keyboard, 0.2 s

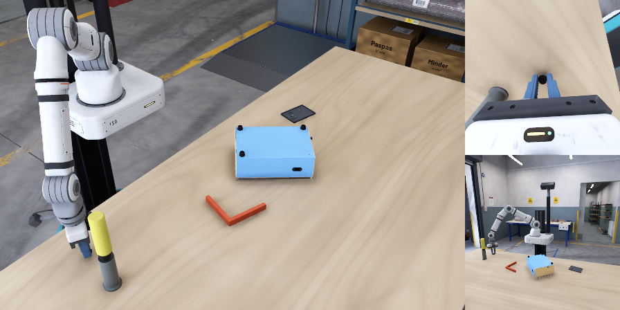R -392 954 851, 6 100 3, -36 -1 93, 18. Base. Camera 978, 0 60 80, 100 0 0

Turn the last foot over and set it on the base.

> a2 f2 i2 l7 x10
